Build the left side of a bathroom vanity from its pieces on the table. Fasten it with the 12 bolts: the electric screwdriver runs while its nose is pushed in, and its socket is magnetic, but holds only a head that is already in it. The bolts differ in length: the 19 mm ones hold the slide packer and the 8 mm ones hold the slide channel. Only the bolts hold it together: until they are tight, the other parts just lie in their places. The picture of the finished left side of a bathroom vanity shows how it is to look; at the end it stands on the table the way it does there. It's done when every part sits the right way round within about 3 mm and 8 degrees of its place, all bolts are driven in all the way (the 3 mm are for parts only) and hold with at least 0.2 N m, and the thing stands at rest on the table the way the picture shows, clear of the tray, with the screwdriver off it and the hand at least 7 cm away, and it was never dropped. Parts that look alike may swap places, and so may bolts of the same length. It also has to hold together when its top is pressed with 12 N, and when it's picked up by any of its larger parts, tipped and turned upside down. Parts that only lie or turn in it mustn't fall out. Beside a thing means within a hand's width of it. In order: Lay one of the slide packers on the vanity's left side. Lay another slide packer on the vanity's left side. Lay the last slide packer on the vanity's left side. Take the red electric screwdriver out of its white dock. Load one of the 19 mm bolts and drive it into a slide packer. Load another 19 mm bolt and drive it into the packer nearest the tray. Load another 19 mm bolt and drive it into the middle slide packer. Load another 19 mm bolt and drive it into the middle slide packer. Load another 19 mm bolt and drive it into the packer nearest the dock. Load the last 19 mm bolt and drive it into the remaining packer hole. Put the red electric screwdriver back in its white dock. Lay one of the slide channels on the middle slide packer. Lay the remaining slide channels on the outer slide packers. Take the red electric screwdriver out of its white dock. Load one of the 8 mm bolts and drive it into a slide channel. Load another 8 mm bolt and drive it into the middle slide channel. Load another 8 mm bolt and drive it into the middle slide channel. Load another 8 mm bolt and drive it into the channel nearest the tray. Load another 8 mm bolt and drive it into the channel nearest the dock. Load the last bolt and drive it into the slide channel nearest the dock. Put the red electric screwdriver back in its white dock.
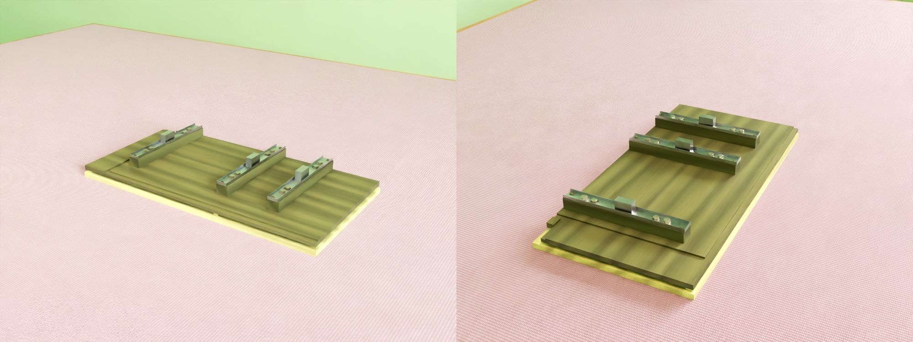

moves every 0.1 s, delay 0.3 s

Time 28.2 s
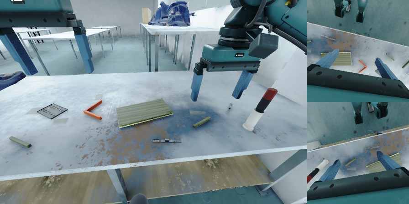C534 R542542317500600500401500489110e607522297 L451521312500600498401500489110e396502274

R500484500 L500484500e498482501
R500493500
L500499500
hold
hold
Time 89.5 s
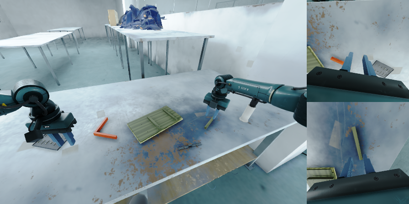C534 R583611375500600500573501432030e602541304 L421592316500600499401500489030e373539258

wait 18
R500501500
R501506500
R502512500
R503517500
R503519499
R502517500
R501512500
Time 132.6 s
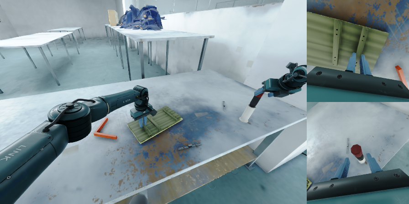C534 R644578383514577562597501477052e628541274 L486622368501600499419500441013e449551304

R503515513 L500502500
R503513512
R503511510
R502508507
R501505503
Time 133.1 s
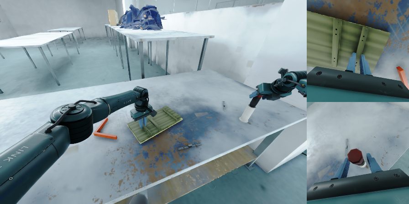C534 R645586389514577563597501477052e624544280 L486623368501600499419500441013e450552304

hold
R501500500
R500500500500500500460
R500500500500500500460
R500500500500500500460
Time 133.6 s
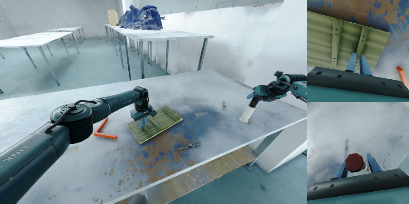C534 R646590392514577563597501477052e622545284 L486623368501600499419500441013e450552304

R501500500500500500460
hold
hold
hold
hold
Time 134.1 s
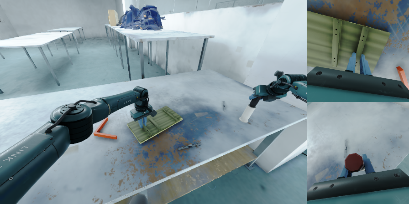C534 R646590392514576563597501477030e622545284 L486623368501600499419500441013e450552304

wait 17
L500501500500500500514
R499495501 L500501500500500500511
R499486501
R500472500
R501460499
R501455499 L500495500
R500454499 L500486501
R498455499e497482504 L500477501
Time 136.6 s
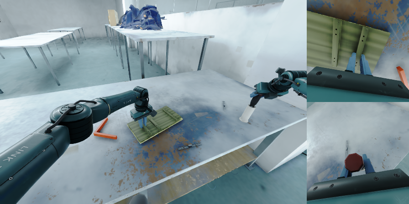C534 R646584392514577563597501477030e622544284 L486623368501600499419500441019e450552304

R496456499500499499500 L500472500500500500506
R485463494500497499500 L500473500
R468475486500493500500 L500480500
R455486479500491500500 L500489500
R449493477500489500500
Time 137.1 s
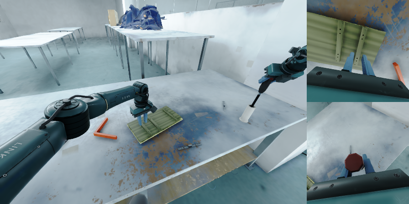C534 R646562391514577563597501478030e621535285 L486616369501600499419500441028e447548304

R445498476500489501500
R445500475500489501500 L500500500
R445500475500489500500
R446500476500488500500
R445500477499488501500
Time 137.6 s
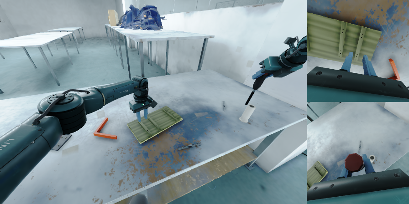C534 R624554382505576565600500493030e627536275 L486610369501600499419500441030e447545305

R446500477499489501500
R445500477500489500500e501497498
R446500477500489500500
R445500476500488501500
R446502475499489501500
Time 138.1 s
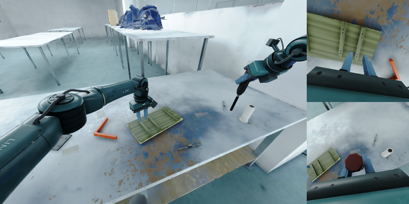C534 R596554369492576564599500513030e630537269 L486610369501600499419500441030e447545305

R445500475500489500500
R446498476500489500500e494494513
R448498477500489500500
R450499477500489500500
R455500479500490500500
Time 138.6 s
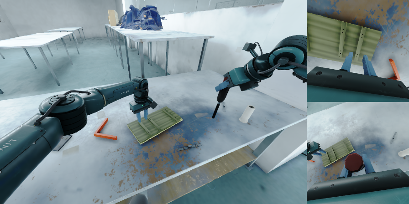C534 R568555357480576561595500532030e629537272 L486611369501600499419500441030e447545305

R462499483500492501500e490494515
R472499487500494501500
R482499492500496500500
R490498496
R496499498
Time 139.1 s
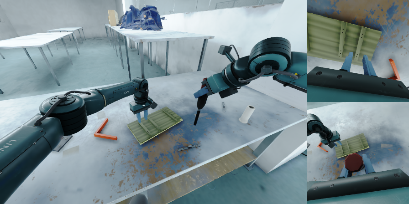C534 R543555346469576557588500548030e624534280 L486611369501600499419500441030e447545305

hold
hold
hold
hold
hold
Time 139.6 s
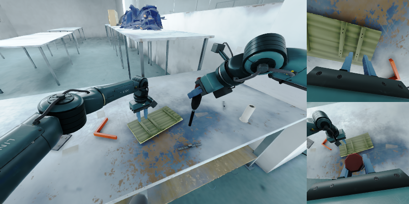C534 R538554343467576556586500551030e622532283 L486610369501600499419500441030e447545305

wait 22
B500501500
B499505500
B497512500
B495519500
B494526500
B493530500
B492533500
